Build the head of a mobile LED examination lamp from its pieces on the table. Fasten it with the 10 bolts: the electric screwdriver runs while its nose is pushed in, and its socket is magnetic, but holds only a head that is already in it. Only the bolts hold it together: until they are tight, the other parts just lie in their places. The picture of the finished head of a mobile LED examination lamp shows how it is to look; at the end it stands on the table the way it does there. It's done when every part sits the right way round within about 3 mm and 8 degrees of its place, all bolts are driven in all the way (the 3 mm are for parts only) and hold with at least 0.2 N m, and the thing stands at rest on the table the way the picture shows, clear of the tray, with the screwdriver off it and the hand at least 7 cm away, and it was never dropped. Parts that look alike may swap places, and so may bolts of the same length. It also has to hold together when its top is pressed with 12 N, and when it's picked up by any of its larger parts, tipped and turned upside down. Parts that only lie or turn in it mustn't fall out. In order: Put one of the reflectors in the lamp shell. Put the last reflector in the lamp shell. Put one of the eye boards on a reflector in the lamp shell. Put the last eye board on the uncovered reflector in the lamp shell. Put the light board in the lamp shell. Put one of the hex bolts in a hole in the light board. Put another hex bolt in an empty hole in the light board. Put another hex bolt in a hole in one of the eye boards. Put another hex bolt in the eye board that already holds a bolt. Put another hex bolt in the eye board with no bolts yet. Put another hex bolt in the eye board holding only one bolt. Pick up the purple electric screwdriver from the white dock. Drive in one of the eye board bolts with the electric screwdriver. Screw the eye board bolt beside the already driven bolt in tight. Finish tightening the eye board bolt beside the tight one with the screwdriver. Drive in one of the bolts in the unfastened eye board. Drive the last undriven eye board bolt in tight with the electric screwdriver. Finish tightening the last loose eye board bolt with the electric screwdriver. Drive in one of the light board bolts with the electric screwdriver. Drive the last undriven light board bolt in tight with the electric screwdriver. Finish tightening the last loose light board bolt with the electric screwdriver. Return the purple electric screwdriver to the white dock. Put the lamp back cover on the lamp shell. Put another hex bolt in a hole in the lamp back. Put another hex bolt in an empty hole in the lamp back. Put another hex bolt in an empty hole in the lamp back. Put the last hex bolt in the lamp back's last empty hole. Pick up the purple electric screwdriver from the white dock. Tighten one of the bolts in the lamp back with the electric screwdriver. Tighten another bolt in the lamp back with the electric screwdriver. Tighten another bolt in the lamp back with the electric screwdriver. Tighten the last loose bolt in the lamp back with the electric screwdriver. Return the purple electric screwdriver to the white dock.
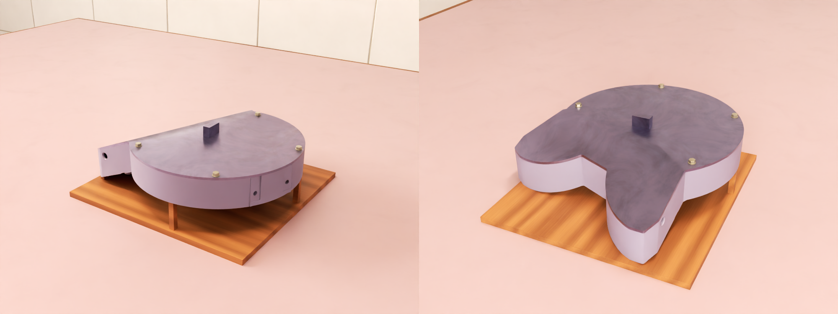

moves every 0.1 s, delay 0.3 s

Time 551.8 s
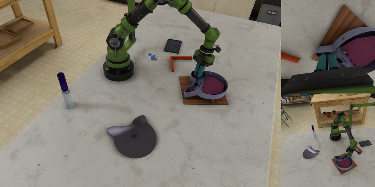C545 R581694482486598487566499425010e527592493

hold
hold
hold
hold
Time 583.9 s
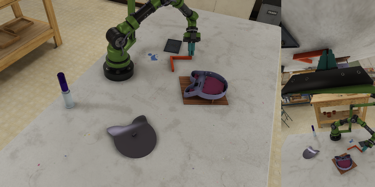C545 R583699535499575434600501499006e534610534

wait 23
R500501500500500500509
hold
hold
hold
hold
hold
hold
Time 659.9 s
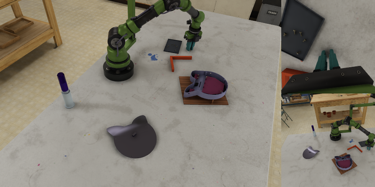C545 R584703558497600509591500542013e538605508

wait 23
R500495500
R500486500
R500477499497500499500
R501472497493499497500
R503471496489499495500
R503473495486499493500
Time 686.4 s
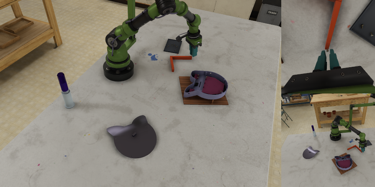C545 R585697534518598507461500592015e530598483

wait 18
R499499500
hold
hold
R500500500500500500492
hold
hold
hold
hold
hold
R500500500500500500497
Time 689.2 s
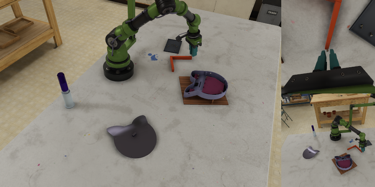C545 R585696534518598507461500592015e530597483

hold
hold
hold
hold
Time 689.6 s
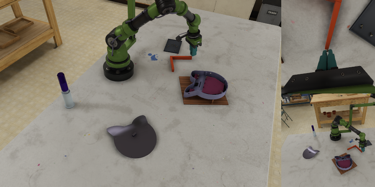C545 R585696534518598507461500592006e530597483

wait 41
R500498500
R500490500
R500480498
R499472494499498501500
R498468489499494501500e484489489
R496474477498489501500
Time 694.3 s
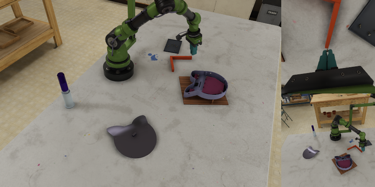C545 R585693534518598507461500592006e529597483

R494483467497485502500
R493490462497483503500
R493494461498482503500
R493495462498482502500e485502476
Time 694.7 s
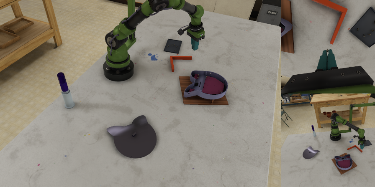C545 R584682526516599507451502587006e522592478

R492496462498482502500
R493497462499482502500
R495496462500482502500
R495496461500482501500
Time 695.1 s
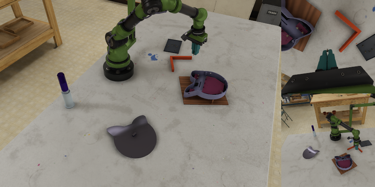C545 R580678510510599507429502571006e514591469

R493496460500482501500
R492496460501482501500
R492496460502482501500e485508480
R493495459502482500500
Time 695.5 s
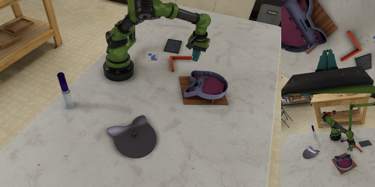C545 R577677492506599509413500549006e508592460

R493495459502482499500
R493496459502482499500
R493498460502482499500
R492504462503483499500e490513483
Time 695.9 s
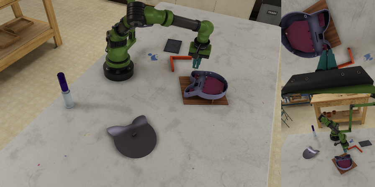C545 R574675474502599514403499523006e500595452

R492511467503486498500
R496519479501490499500
R499524490500495499500
R500523497
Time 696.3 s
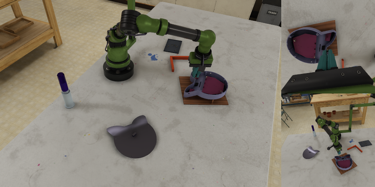C545 R570675457500598518400501498006e495600445

R499518499500500500500
R500509501
hold
hold
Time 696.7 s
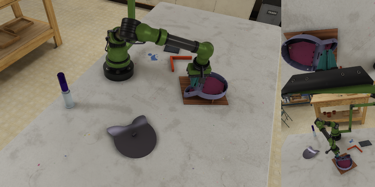C545 R569685453500598519400502491006e495605441

hold
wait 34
R500503500
R500508500500500501500
R500512500
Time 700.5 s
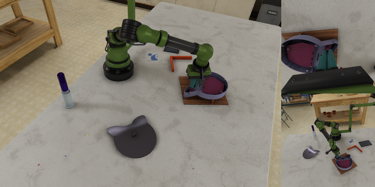C545 R569686453500598519400502491006e495606440

R500513499
R500511498e501508495
R500507498
R500504499
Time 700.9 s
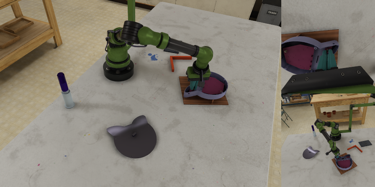C545 R569690453499598519400501491006e497607439

hold
hold
hold
hold
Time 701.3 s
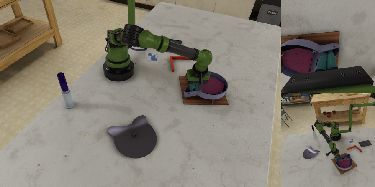C545 R569693453499598519400501491006e497610438

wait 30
R500499499501500499500
hold
R500500500
hold
hold
hold
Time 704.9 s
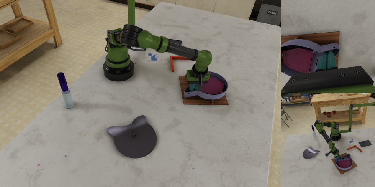C545 R569692452500598520400502491006e496610438

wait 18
R500502500
R500503500
R500503500
R500502500
hold
R500501500
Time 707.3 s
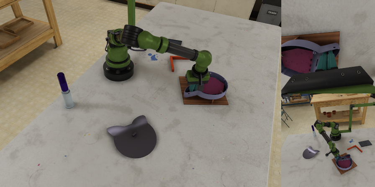C545 R569693453500598520400502491006e496610438

hold
R500500500
hold
hold
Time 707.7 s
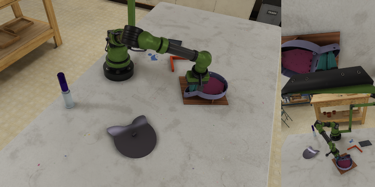C545 R569694453500598520400502491006e497610437

hold
hold
hold
hold
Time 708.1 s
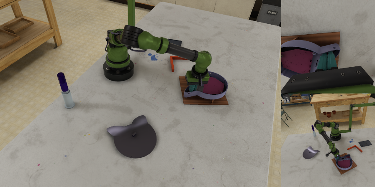C545 R569694453500598520400502491006e497610437

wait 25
R501500500
hold
hold
hold
hold
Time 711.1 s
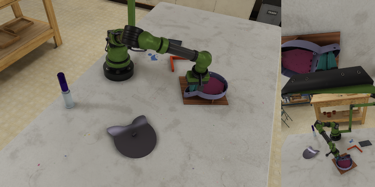C545 R570694453500598520400502491006e497610437

R500500500500500500504
hold
hold
hold
hold
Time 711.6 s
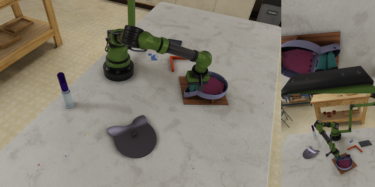C545 R570694453500598520400502491007e497610437

hold
hold
hold
hold
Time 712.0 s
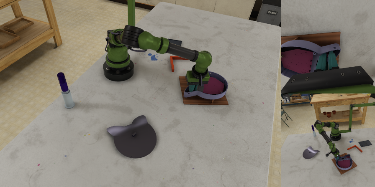C545 R570694453500598520400502491010e497610437

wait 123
R500497500
R499488500
R500478501
R502470503500501500500
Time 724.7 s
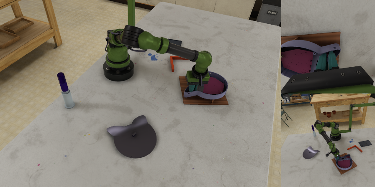C545 R570694453500598520400502491010e497610437

R509468509499502501503
R521472518499505502500e518491513
R530479528498508502500
R533489534497510502500
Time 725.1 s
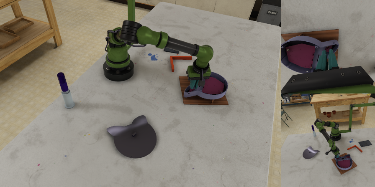C545 R570685453500598520400502491010e495606440

R532497539497511502500
R526501542498511502500e530503517
R519502546498511501500
R512501549497511501500
